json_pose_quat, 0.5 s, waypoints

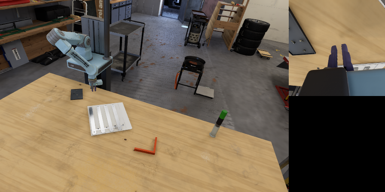R 353 279 810, 0 0 -100, -68 74 0, 12. Base. Camera 1409 993 1691, -79 -19 -58, -32 94 12
{"arm": {"position": [0.353, 0.279, 0.810], "rotation": [0.000, -0.363, 0.932, 0.000], "gripper": 0.012}, "base": [0.000, 0.000, 0.000]}

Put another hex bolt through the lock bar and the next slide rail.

{"arm": {"position": [0.353, 0.280, 0.810], "rotation": [0.000, -0.363, 0.932, -0.001]}, "base": [0.000, -0.110, -0.001]}
